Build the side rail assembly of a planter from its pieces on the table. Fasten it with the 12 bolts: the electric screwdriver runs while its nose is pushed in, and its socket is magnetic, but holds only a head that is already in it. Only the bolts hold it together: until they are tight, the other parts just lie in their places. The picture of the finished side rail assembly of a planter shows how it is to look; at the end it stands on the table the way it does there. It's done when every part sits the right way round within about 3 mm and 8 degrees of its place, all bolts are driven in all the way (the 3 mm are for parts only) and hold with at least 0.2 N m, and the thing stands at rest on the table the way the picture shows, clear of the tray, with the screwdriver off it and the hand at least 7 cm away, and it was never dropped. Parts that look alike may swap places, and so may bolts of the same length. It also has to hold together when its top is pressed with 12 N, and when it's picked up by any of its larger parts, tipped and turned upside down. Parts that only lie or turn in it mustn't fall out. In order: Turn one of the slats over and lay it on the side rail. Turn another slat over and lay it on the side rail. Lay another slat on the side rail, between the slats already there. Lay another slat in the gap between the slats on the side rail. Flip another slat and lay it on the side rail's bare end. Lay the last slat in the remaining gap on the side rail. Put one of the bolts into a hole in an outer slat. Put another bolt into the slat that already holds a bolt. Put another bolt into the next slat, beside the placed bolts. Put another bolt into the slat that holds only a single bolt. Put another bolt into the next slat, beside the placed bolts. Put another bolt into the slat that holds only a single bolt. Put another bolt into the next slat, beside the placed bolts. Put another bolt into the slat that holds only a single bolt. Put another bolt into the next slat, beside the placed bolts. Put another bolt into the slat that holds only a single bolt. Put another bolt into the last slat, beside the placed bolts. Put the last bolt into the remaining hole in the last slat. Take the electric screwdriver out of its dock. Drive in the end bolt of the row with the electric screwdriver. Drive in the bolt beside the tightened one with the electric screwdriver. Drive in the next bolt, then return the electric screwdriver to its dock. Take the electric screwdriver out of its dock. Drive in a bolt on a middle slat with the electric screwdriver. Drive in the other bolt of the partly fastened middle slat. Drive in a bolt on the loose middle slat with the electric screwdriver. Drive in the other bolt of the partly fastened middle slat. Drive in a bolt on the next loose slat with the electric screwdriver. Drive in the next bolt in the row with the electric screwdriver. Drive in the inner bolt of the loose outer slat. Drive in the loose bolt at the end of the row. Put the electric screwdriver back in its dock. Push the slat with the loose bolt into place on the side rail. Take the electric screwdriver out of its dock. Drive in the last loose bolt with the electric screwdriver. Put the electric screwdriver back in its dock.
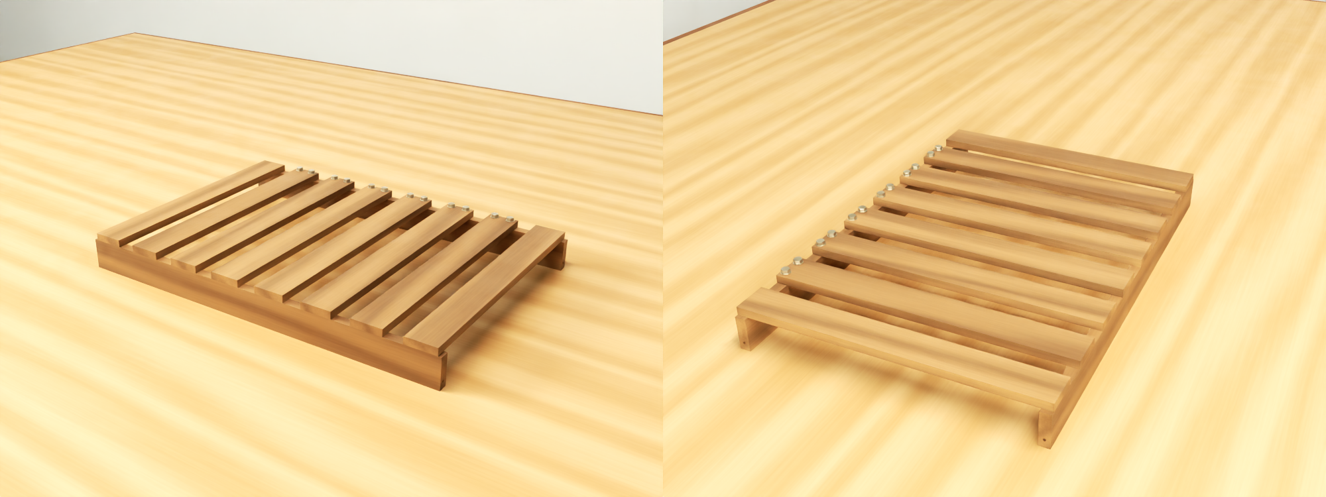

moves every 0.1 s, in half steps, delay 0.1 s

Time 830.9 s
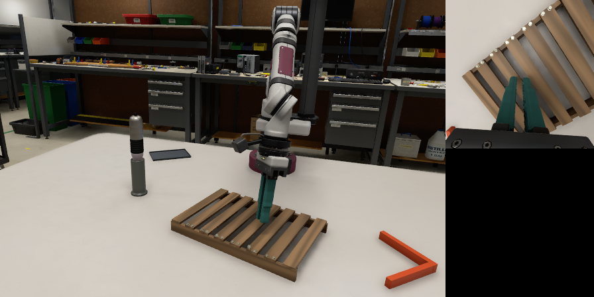C518 R528593409489598484484515598003

R520498522496564487500
R520498522497564489500
R517498522497562489500
R517500522497562489500
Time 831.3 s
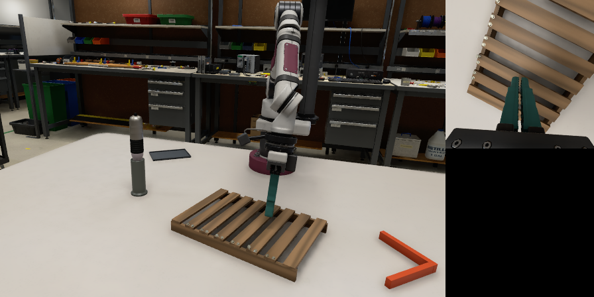C518 R532592414490598485533518593003

R519498521496562490500
R520498522496562490500
R519500521497562489500
R519502521497564489500
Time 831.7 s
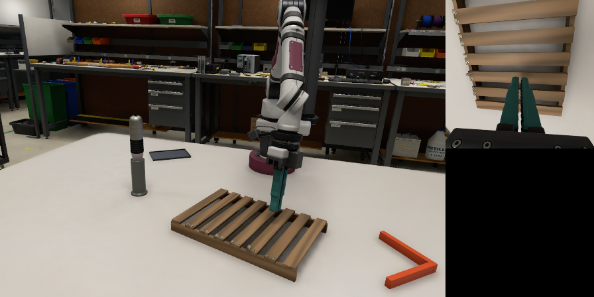C518 R537592420491599486577516562003

R519502521498564490500
R519500521497562492500
R519500521496562490500
R519504524497562489500
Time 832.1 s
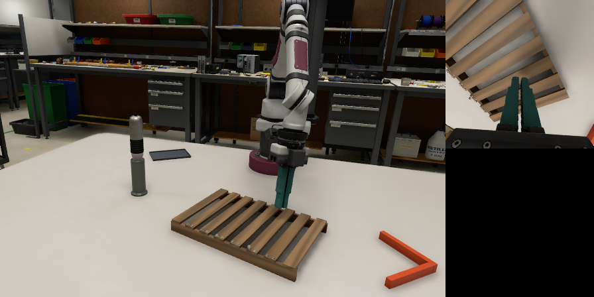C518 R541592424491599487598511518003

R519506524498562490500
R519506521497562492500
R517506520497558492500
R514508520497552492500
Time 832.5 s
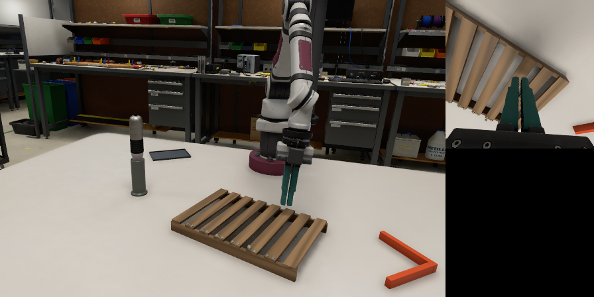C518 R545593429492599488596504472003

R510510515497542494500
R507512513499532496500
R506512508500522497500
R504512504500512497500
